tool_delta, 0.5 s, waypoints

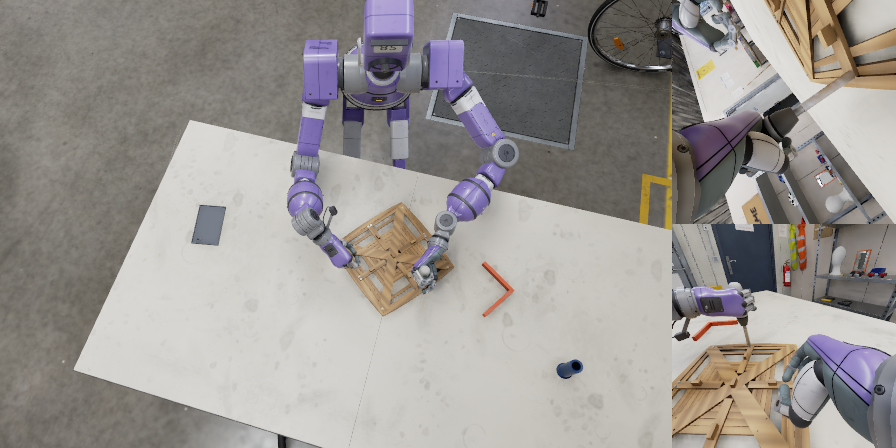R 11 1608 590, 54 82 19, 33 0 -94, 0, tips 17 36 106, 19 57 108, 7 43 74, -10 40 66. L 234 1544 443, 25 6 -97, 97 -5 24, 0, tips 35 -64 102, 20 -39 67, 6 -38 66, -10 -35 60. Base. Camera 1689, -3 92 40, 100 3 0

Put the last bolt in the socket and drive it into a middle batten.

R499500500500500500501t500501501i500500500m500500500r500500500 L505500499500499500500t499500500i501491492m500492494r500492494 B500500500
